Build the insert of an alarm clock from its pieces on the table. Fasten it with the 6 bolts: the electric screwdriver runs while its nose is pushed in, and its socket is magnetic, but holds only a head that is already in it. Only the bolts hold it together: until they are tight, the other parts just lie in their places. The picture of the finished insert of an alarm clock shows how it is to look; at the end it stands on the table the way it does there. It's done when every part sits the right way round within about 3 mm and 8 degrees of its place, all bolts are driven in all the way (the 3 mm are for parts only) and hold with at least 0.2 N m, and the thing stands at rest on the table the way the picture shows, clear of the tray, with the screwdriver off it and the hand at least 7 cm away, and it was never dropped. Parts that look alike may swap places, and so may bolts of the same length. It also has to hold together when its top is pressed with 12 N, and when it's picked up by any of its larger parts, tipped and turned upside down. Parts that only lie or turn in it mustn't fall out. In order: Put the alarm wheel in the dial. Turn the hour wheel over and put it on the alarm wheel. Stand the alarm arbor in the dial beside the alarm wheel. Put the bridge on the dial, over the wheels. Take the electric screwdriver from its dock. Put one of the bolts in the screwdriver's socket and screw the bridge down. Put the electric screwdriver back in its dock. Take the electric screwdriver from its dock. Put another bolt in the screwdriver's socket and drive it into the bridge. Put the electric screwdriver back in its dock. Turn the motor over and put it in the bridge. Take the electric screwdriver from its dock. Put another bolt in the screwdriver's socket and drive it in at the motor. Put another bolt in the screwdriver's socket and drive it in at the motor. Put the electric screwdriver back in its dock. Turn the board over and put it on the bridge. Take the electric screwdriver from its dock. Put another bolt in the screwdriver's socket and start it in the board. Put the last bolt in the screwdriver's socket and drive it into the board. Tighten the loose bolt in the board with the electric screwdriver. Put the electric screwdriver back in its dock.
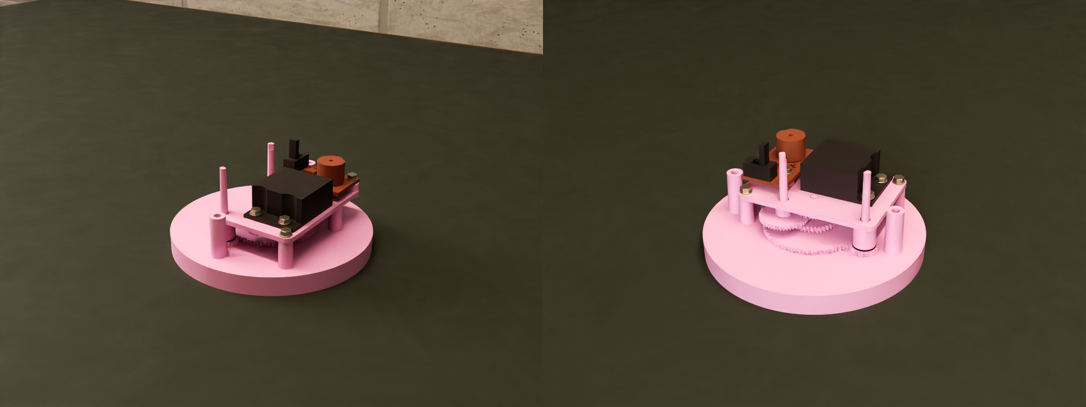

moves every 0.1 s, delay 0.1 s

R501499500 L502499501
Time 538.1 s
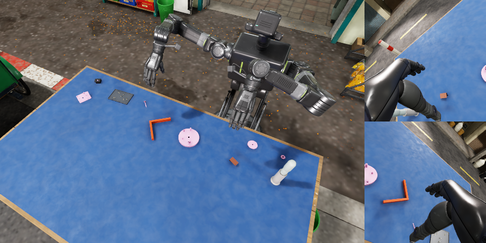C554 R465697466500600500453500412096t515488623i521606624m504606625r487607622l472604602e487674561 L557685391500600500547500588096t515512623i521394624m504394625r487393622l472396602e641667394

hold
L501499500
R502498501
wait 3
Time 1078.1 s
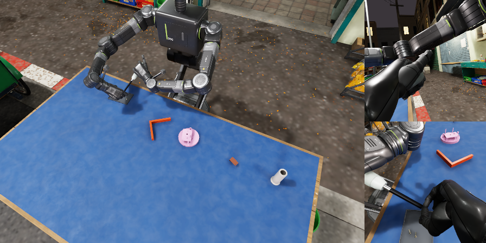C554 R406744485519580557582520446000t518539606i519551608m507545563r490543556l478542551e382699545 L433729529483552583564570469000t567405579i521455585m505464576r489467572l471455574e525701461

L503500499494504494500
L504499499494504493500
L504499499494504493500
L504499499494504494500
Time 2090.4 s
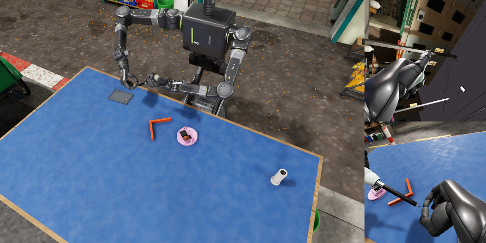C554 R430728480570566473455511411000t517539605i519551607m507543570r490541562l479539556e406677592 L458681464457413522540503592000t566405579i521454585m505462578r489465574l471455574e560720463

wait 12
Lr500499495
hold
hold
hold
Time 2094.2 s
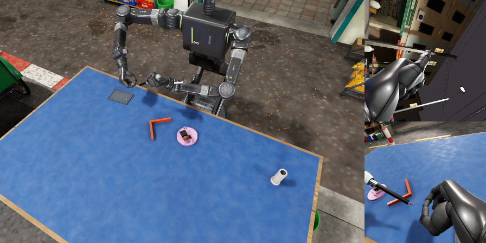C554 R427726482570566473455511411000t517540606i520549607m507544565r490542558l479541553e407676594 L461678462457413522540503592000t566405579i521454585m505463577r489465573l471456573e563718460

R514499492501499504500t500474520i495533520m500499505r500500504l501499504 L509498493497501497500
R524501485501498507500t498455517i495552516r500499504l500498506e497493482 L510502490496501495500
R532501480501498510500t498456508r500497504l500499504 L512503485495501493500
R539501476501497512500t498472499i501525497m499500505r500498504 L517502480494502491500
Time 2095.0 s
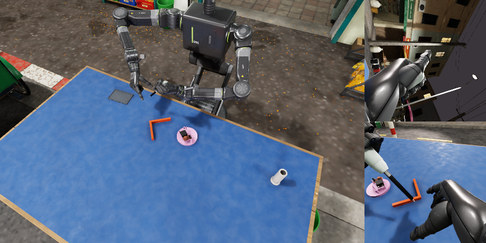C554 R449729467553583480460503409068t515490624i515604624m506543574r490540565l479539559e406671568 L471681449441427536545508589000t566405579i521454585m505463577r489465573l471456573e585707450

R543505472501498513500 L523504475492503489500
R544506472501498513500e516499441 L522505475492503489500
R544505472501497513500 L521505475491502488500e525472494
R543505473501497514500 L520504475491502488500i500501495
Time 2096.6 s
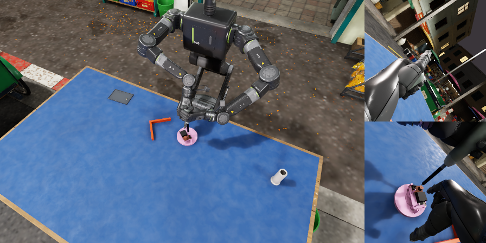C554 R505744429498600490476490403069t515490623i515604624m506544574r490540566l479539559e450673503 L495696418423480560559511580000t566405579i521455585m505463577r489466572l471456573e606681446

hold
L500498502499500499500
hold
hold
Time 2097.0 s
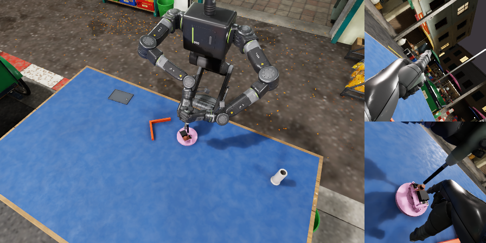C554 R505746430498599490476490404069t515490623i515604624m506544574r490540566l479539559e450673503 L495696418422480560559512580000t566405579i521455585m505463577r489466572l471456573e606681446

hold
hold
hold
hold
L499498502
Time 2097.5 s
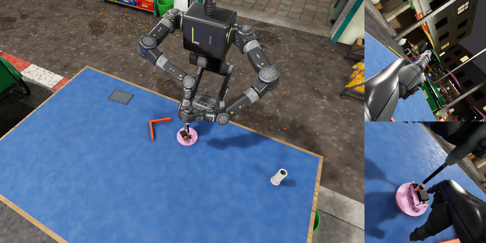C554 R505746430498599490476490404069t515490623i515604624m506544574r490540566l479539559e450673503 L495696418422481560559512580000t566405579i521455585m505463577r489466572l471456573e606681446

hold
hold
hold
hold
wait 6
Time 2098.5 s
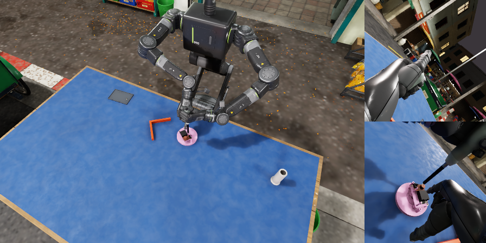C554 R505746430498599490476490404069t515490623i515604624m506544574r490540566l479539559e450673503 L495696419422481560559512580000t566405579i521455585m505463577r489466572l471456573e606681446

hold
hold
hold
hold
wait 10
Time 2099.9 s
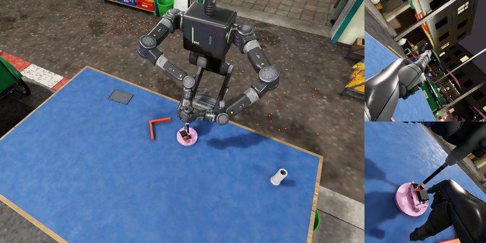C554 R505746430498599490476490404069t515490623i515604624m506544574r490540566l479539559e450673503 L495696419422481560559512580000t566405579i521455585m505463577r489466572l471456573e606681446

hold
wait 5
R499499501
R499500501 L499502502
R499502501 L498507502
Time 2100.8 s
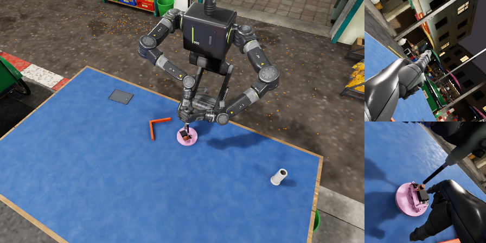C554 R505746430498599490476490404069t515490623i515604624m506544574r490540566l479539559e450674503 L495697419422481560559512580000t566405579i521455585m505463577r489466572l471456573e606681446

R499504501 L497511501
R499505501e502501498 L497512500i500501495
R499505501 L498510500e493504498
R500504502 L500507501
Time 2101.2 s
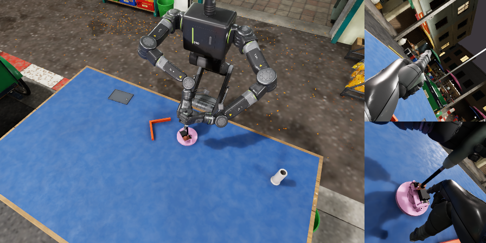C554 R505748429498600490476490403069t515490623i515604624m506544574r490540566l479539559e451674503 L494703418422480560559511580000t566405579i521455585m505463577r489466572l471456573e604685446

R500502502 L501502501
hold
R500499501
hold
hold
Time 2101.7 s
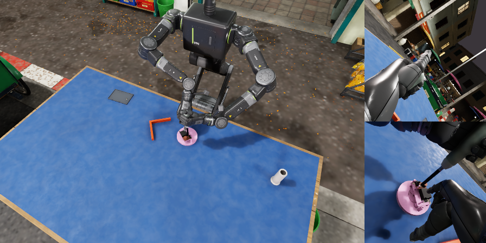C554 R505749429498599490476490404069t515490623i515604624m506544574r490540566l479539559e451675503 L494704418422481560559512580000t566405579i521455585m505463577r489466572l471456573e603685446

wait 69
L499499502
hold
L498499502
L499499502
L499500502
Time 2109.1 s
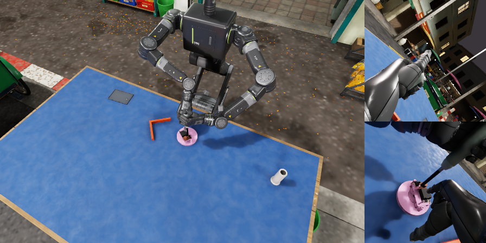C554 R505749429498599490476490404069t515490623i515604624m506544574r490540566l479539559e451675503 L494704418422481560559512580000t566405579i521455585m505463577r489466572l471456573e603685446

hold
L500500502
hold
L500498502
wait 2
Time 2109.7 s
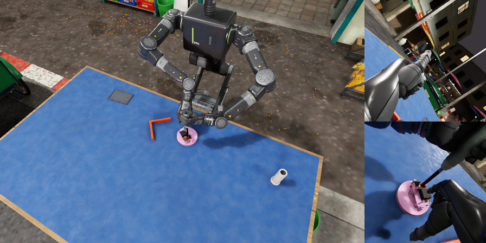C554 R505749429498599490476490404069t515490623i515604624m506544574r490540566l479539559e451675503 L494704418422481560559512580000t566405579i521455585m505463577r489466572l471456573e603685446

Lr500499495
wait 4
L500497501
L500496501
L500495501
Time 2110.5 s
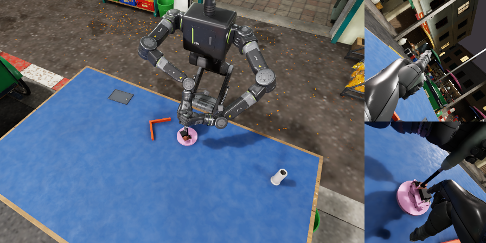C554 R505749429498599490476490404069t515490623i515604624m506544574r490540566l479539559e451675503 L494704418422481560559512580000t566405579i521455585m505463577r489466572l471456573e603685446

hold
hold
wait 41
L499497502
hold
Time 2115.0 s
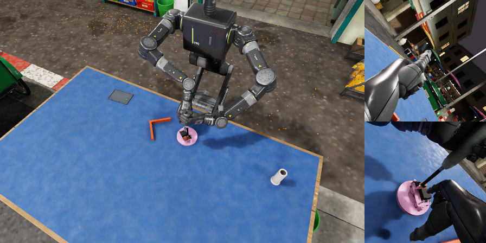C554 R505749429498599490476490404069t515490623i515604624m506544574r490540566l479539559e451675503 L494703418422481560559512580000t566405579i521455585m505463577r489466572l471456573e603685446

L499498501
L500500501
L500501501
hold
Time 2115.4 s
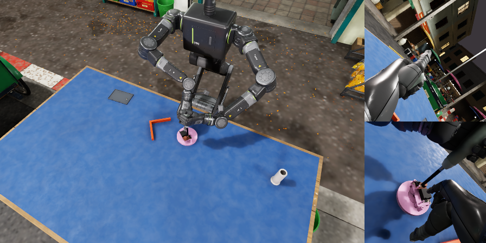C554 R505749429498599490476490404069t515490623i515604624m506544574r490540566l479539559e451675503 L494704418422481560559512580000t566405579i521455585m505463577r489466572l471456573e603685446

L499500502
hold
L500499502
L500499502
L500500502
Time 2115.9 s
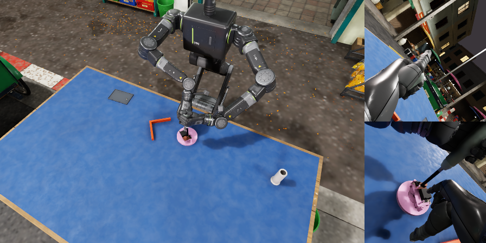C554 R505749429498599490476490404069t515490623i515604624m506544574r490540566l479539559e451675503 L494704418422481560559512580000t566405579i521455585m505463577r489466572l471456573e603685446

Lm500499494
hold
L499499501
L498499501
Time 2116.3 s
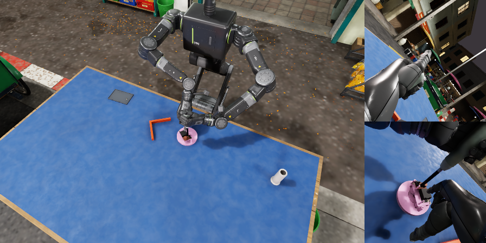C554 R505749429498599490476490404069t515490623i515604624m506544574r490540566l479539559e451675503 L494705418422481560559512580000t566405579i521455585m505463577r489466572l471456573e603685446

hold
L499499502
hold
L500499502
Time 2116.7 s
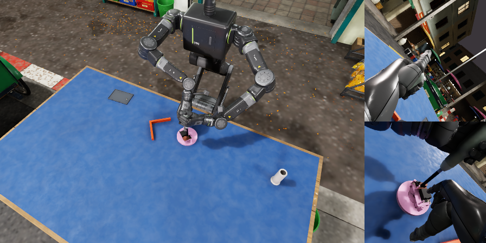C554 R505749429498599490476490404069t515490623i515604624m506544574r490540566l479539559e451675503 L494705418422481560559512580000t566405579i521455585m505463577r489466572l471456573e603686446

L500499502
hold
L499500502
hold
L499500501
